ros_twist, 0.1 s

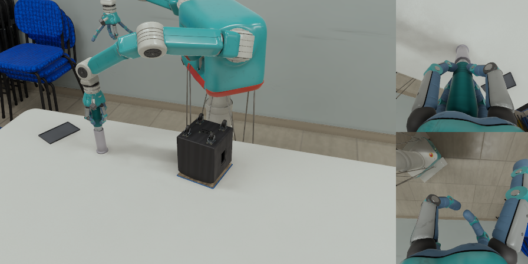R 401 -344 1060, 0 -1 -100, 19 -98 1, 11, tips 0 -12 111, 96 0 108, 0 12 111, -94 0 110. L 557 109 906, 1 1 -100, 79 61 1, 26, tips 0 20 122, 20 0 122, 0 -19 122, -21 0 122. Base. Camera 617 1463 1693, -28 -79 -55, -94 34 -1

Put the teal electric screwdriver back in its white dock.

right_twist: {linear: {x: 0.000, y: 0.000, z: 0.000}, angular: {x: 0.00, y: 0.00, z: 0.00}}
right_gripper: {position: 0.011}
right_thumb: {thumb_x: 0.000, thumb_y: 0.000, thumb_z: 0.000}
right_index: {index_x: 0.000, index_y: 0.000, index_z: 0.000}
right_middle: {middle_x: 0.000, middle_y: 0.000, middle_z: 0.000}
right_ring: {ring_x: 0.000, ring_y: 0.000, ring_z: 0.000}
left_twist: {linear: {x: -0.002, y: -0.009, z: -0.011}, angular: {x: 0.00, y: 0.00, z: 0.00}}
left_gripper: {position: 0.011}
left_thumb: {thumb_x: -0.010, thumb_y: 0.050, thumb_z: 0.059}
left_index: {index_x: 0.060, index_y: 0.000, index_z: 0.090}
left_middle: {middle_x: 0.000, middle_y: -0.050, middle_z: 0.080}
left_ring: {ring_x: -0.050, ring_y: 0.000, ring_z: 0.090}
cmd_vel: {linear: {x: 0.000, y: 0.000}, angular: {z: 0.00}}
